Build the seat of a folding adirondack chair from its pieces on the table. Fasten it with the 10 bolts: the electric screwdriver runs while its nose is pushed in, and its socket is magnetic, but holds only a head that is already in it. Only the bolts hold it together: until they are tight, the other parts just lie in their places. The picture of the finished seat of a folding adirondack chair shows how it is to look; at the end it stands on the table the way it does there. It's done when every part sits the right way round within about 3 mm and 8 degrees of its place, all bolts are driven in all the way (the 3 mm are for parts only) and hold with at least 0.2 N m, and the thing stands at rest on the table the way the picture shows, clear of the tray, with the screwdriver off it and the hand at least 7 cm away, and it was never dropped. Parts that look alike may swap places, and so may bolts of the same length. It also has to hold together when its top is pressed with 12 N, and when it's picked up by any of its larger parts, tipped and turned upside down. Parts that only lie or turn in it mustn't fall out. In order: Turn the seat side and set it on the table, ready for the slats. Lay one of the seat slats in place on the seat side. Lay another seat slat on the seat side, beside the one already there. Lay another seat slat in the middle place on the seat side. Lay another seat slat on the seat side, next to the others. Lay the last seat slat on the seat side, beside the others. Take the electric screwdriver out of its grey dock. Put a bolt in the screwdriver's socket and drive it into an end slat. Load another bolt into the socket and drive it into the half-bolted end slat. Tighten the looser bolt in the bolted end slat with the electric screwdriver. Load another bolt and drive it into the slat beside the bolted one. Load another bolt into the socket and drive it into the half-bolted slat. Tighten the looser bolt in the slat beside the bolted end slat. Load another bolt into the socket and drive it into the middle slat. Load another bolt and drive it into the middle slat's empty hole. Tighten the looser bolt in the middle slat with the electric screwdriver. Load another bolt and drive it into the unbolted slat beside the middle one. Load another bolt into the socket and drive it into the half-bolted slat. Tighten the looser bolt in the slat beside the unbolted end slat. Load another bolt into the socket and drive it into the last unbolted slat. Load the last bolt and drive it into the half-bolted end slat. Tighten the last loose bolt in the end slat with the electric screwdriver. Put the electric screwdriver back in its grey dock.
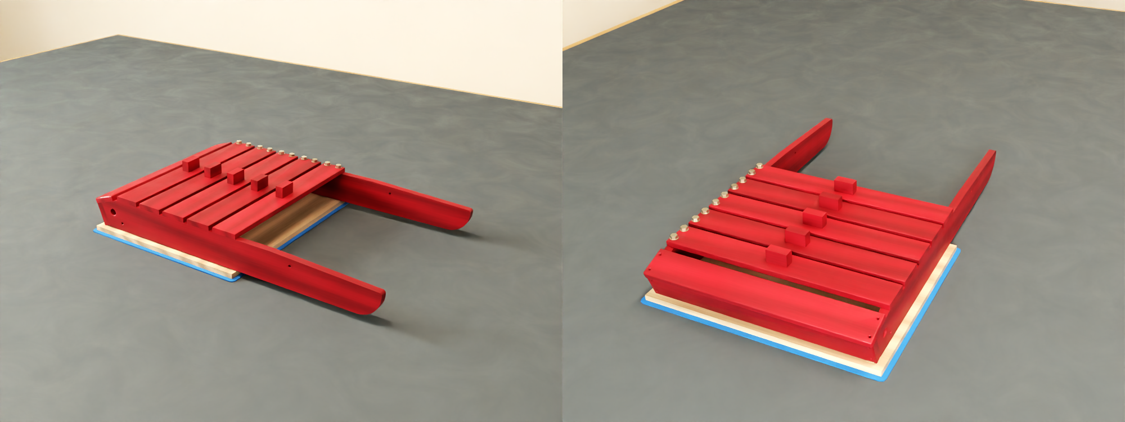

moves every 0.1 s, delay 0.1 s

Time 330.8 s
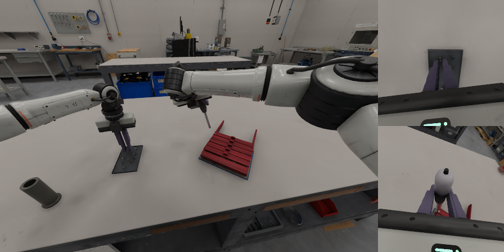C535 R515555383536555575592466481030e555514298 L428603358499600497595502530011e394533291

R471471473507501519500
R474476476506500517500
R481483482504500513500
R489490490502500507500
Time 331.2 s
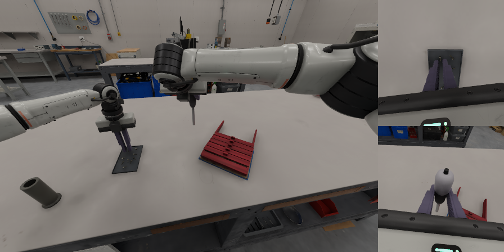C535 R504543371521556581598494479030e561508296 L428603358499600497595502530011e394533291

R494496496501500503500
R498498498500500501500
hold
R500499500
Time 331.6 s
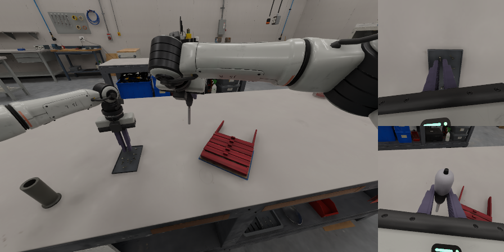C535 R502542369518556581598498479030e561507296 L428603358499600497595502530011e394533291

hold
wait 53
L500501500
L500503499
L500505499501501500500
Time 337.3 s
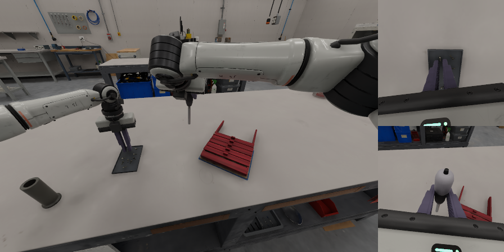C535 R502542369518556581598498479030e561507296 L428603358499600497595502530011e394533291

L499506500
L499505500
L500505500
hold
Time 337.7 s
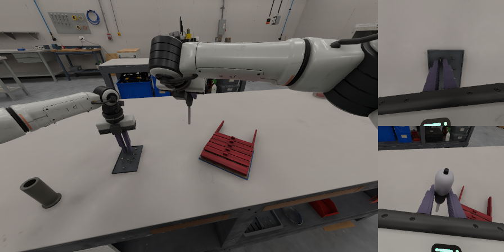C535 R502542369518556581598498479030e561507296 L428605358499600498596501529011e393534291

L500501500
L500500500500500500503
hold
L501501500500500500496
hold
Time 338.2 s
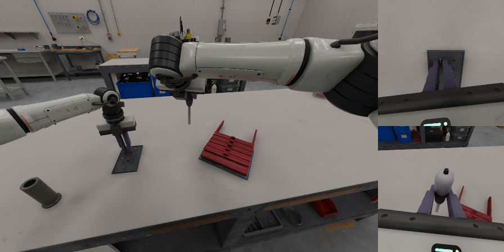C535 R502542369518556581598498479030e561507296 L428606358499600498596501529011e393535291

hold
hold
L500501500500500500495
hold
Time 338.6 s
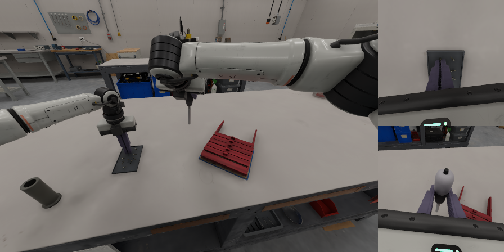C535 R502542369518556581598498479030e561507296 L428606358499600498596501529003e393535291

hold
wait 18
R498500499 L500498500
R493500497 L500492499499501499500
R488502495 L503484500500504497500
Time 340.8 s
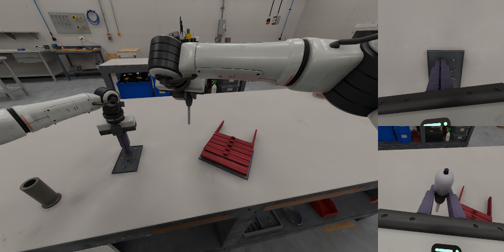C535 R501542369518556581598498479030e561507296 L428606358499600498596502529002e393535291

R484506494 L507475501501509493500
R483510494 L512471501501516489500
R488512496500500500500e488502500 L520474502502522484500
R494511498 L527480504504525480500e497501498
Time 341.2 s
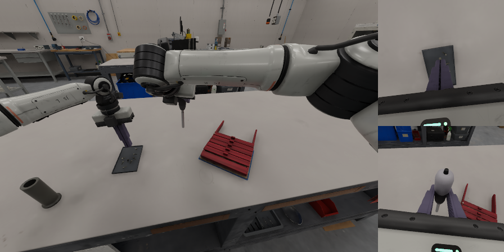C535 R494545367518556581598498479030e555508296 L432595358512599498599488510002e392532290

R498506499e498502501 L530486504507526479500
R500503499 L531492505510526479500e499512499
R500502500499500500500e500503499 L532496505511526478500
L532494505513525478500
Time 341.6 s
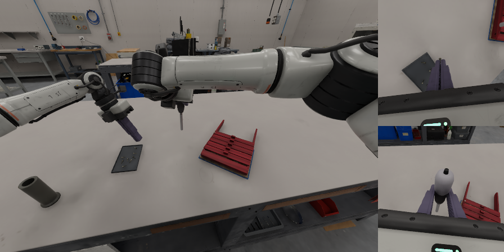C535 R493547366518556581598498479030e554508296 L446588360542591498586460469002e392534289

R500498499 L531497504515523479500
L530500504517522478500
L530498505519521478500
L529498504521519478500
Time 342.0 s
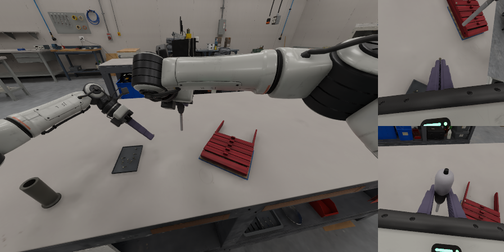C535 R493548367518557580598498479030e554508296 L460588362569573498552449432002e393543290

L530498504522517478500
L530498504523515479500
L531497504525513479500
L532497504525511479500
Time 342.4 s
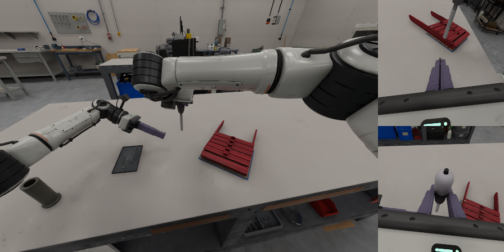C535 R493548367518557580598498479030e554508296 L473586364588547499517466408002e397554291

L533497503523509481500
L531497501519506484500
L525498500513503489500
L519499500507501494500
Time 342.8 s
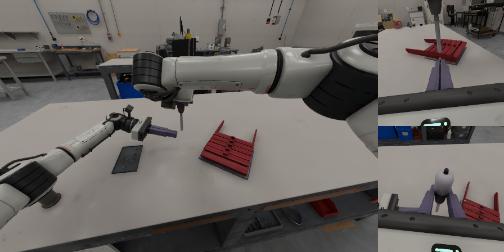C535 R493548367518557580598498479030e554508296 L487585364597522499500494400002e406565292

L512500500
L506499500501500500500
hold
hold
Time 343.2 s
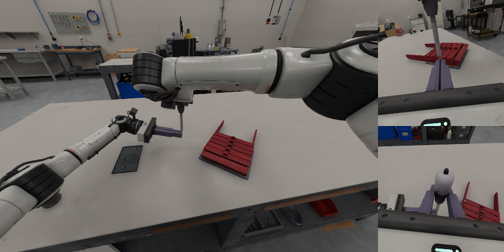C535 R493548367518557580598498479030e554508296 L491585364598519499499499400002e408568293

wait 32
R500500500
R500502499
R500504499
R500505499
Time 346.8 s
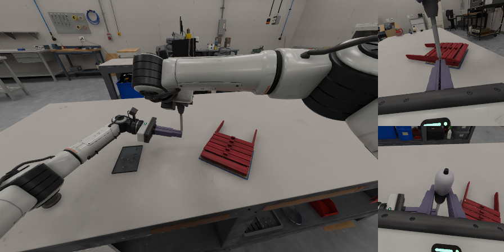C535 R493549366518557580598499479030e554509296 L491585364598519499499499400002e408567293

R500504500
R499502500
hold
R499501499
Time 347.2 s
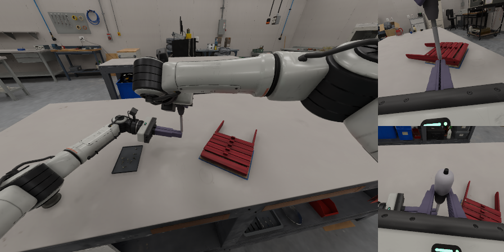C535 R493550366518557580598498479030e554509297 L491585364598520499500499400002e408567293

R500501498
R501500499
hold
R501501500
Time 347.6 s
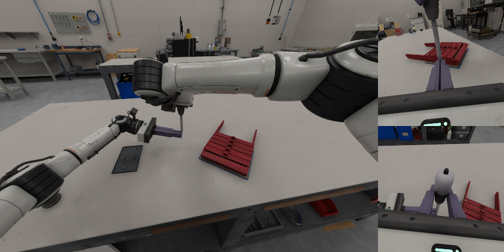C535 R493550366518556581598499479030e554509297 L491585364598520499499499400002e408567293

R500501501
hold
R499501501
R498501500
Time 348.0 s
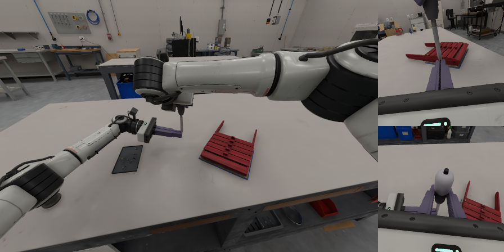C535 R493550367518557580598498479030e554509297 L491585364598520499499499400002e408567293

R498501499
R499500498
R500501498
R501501498
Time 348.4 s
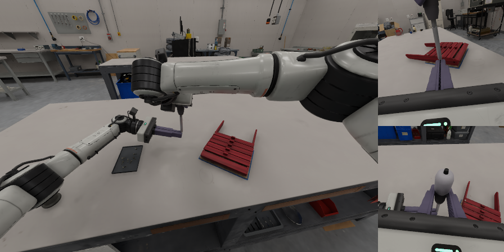C535 R493550366519556581598498479030e553509297 L491585364598520499499499400002e408567293

R502501499
R502501501
R501501502
R499501502
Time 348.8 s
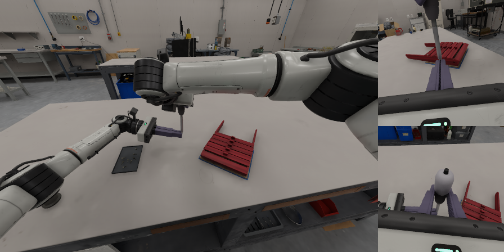C535 R494550366518556581598499479030e554509297 L491585364598520499499499400002e408567293

hold
R499501501
hold
hold
hold
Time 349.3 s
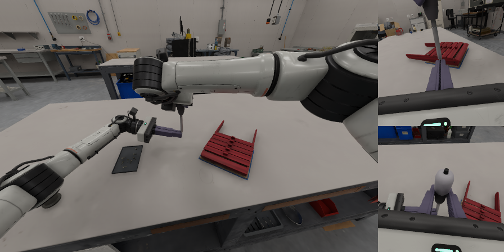C535 R493550367518557580598498479030e554509297 L491585364598520499500499400002e408567293

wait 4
R500502499
R499504499
R499506499
R499506499
R499505499
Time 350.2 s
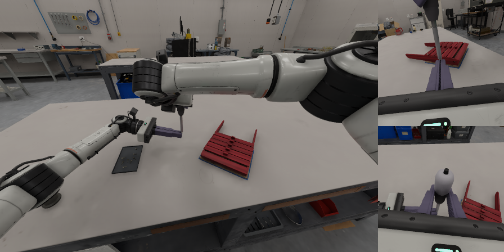C535 R493551366519556581598498479030e554510297 L491585364598520499499499400002e408567293

hold
R499503500
hold
R500501500
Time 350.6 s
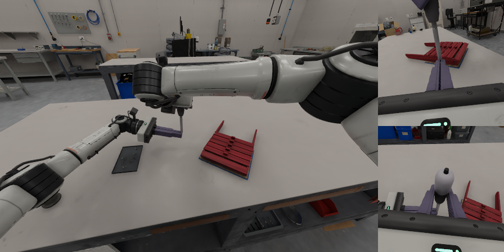C535 R493551366518556581598498479030e554510297 L491585364598520499499499400002e408567293

R500500500
R500499500
R500498500
hold
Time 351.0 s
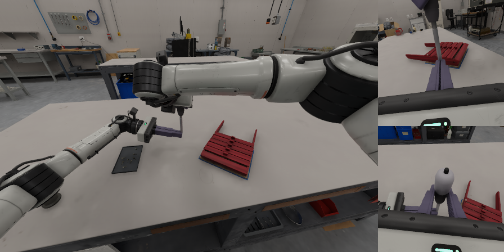C535 R493551366518556581598498479030e554510297 L491585364598520499499499400002e408567293

R500500500
hold
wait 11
L500500500500500500515
hold
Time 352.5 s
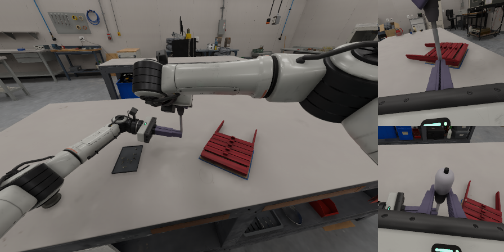C535 R493551366518557580598498479030e554510297 L491585364598520499499499400002e408567293

hold
hold
hold
hold
hold
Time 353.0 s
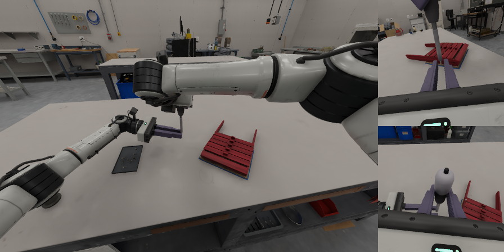C535 R493551366518557580598498479030e554510297 L491584364598520499499499400017e408567293

R500497500
R500495500
R503491501500498500500
R508487503499495500500
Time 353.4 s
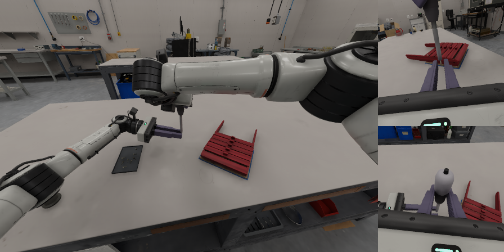C535 R493550367518557580598498479030e554510297 L491585364598520499499499400017e408567293

R516489508496488500500 L499499500
R523493512494480499500 L498499499
R529499514493472499500 L498496499502500501500
R531503514493467500500 L499493498506500503500
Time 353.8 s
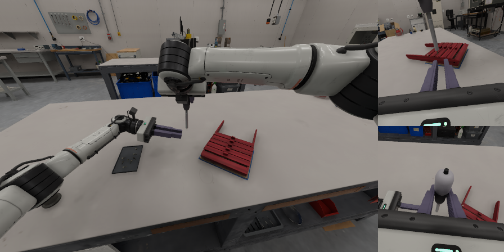C535 R500546370504561579600497497030e568509296 L491584364598520499499499400017e408567293

R530505513495466500500 L506492497512500506500
R527505512498467501500 L515493495519500509500
R525505511500469502500 L521494495522500512500
R525505510502470503500 L522497497524500513500
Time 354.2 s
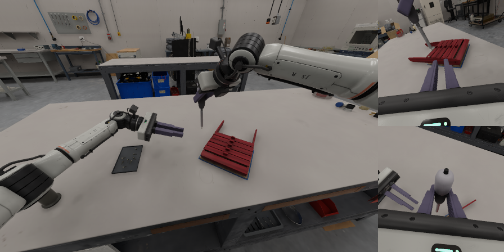C535 R514548377466567566589499546030e594518291 L494581363596528504499517401017e403565291

R524507509503471503500 L523499498525502514504
R525511509504471503500 L524500497527504516500
R525515508505471504500 L525500496529505518500
R518517505506478505500 L525500497529507519500
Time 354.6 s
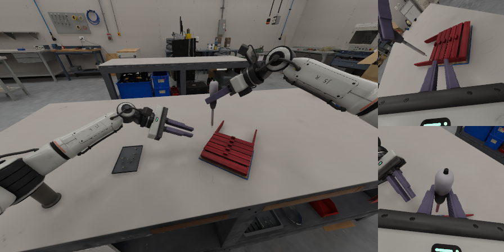C535 R525552383437562546560501580030e601531290 L505581361588545515488552416021e401560292

R510517503505486504500 L525500498529509519505
R505513501502493501500 L524500498529510519500
R502508500 L523500497528511520500
R500504499 L523499498527511520500
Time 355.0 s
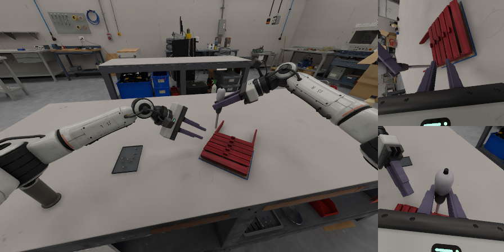C535 R531559385424556533539499592030e597539292 L516581359575559529460576449026e406552297

L524499499527512520500
L525499499527513521500
L525498499526513521506
L527499499526513521500
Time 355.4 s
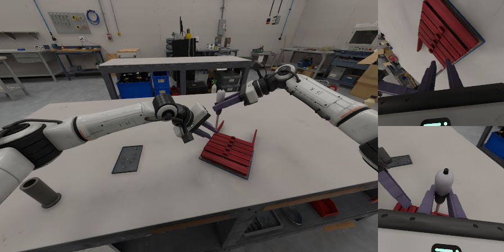C535 R531560385424556533539499592030e597540292 L527582358562566542430571492026e416543302

L528501500526513522500
L529503502525513522500
L529505504523513522500
L527510508521511521500
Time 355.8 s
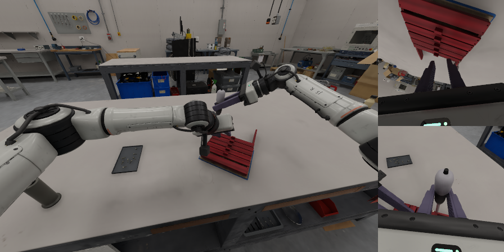C535 R531560385424556533539498592030e597539292 L539583359550565557413539531032e433535305

L524513511518509518500
L516514511511506512500
L509513510505503506500
L505509507502501502500
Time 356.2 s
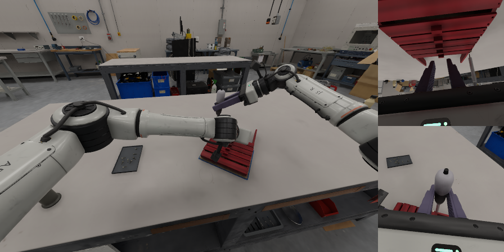C535 R531560385424556533539498592030e597539292 L549588363541562567413505549032e449533305

L503505503
L501502501500500500500
hold
hold
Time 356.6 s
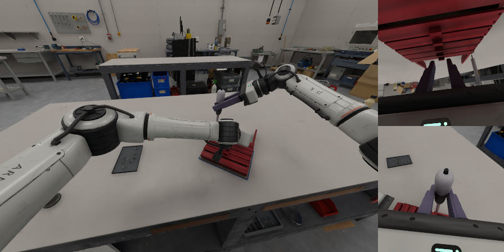C535 R531560385424556533539498592030e597539292 L550591365541561568414502550032e452535305

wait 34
L500500500
R500500500 L501503503
L503506507
R499501500 L504506508
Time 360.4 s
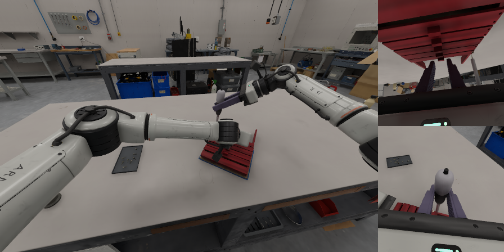C535 R531560385424556533539498592030e597540292 L551592366541561568413502550032e452535305

L504505507
R500500499 L503504505
R500500499 L503504504500500500468
R500501499
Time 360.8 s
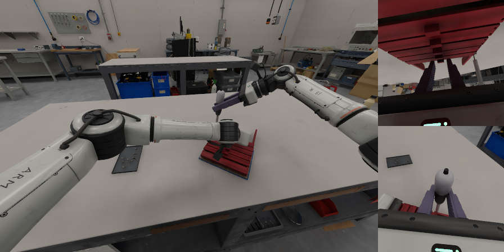C535 R531561385424556533539498592030e597540292 L552594369541561568413502550032e455537304

R500502500 L501501501
R500502500
R499502500
L500500499
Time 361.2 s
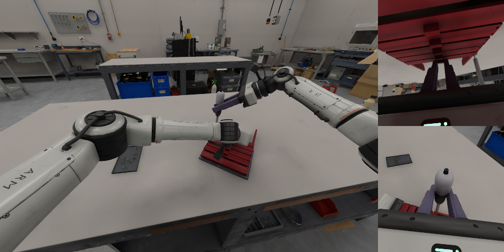C535 R531562385424557533539498592030e598540292 L553595370541561568413502550017e456538304

R499499499
R500499498500499501500
R501499498
R502499499500500501500
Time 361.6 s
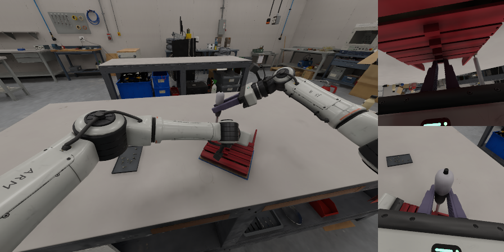C535 R531562385424556532538498592030e598541292 L553595370541561568413502550017e456538304

R503499500
R502499501
R500500503
R499499502500500499500
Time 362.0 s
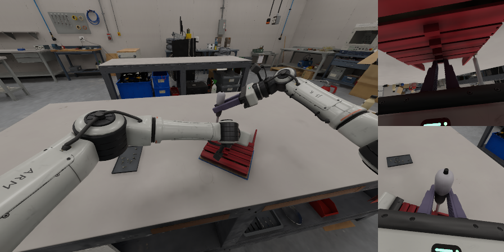C535 R532562385423556532538499592030e598541292 L553595370541561568414502550017e456538304

R498498501
R497499499
R498499497
R501499496
